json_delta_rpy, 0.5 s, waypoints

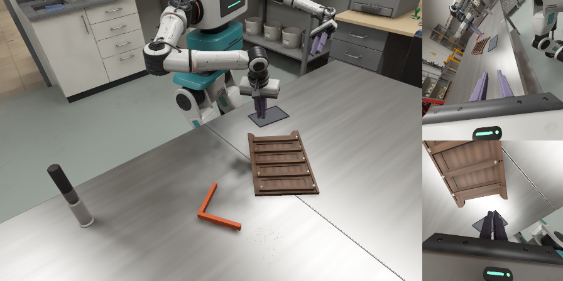R 425 -282 92, -4 27 -96, -98 -21 -2, 6. L 439 282 124, 10 -91 -40, -77 19 -61, 27. Base. Camera 798 -1084 703, -48 61 -64, 82 56 -8

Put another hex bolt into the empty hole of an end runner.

{"right": {"position": {"x": 6.8, "y": -63.9, "z": -14.3}, "rotation": {"roll": 24.1, "pitch": 4.3, "yaw": 1.1}, "grip": 0.00}, "left": {"position": {"x": 0.3, "y": 0.1, "z": -0.1}, "rotation": {"roll": 0.1, "pitch": 0.0, "yaw": 0.0}}}
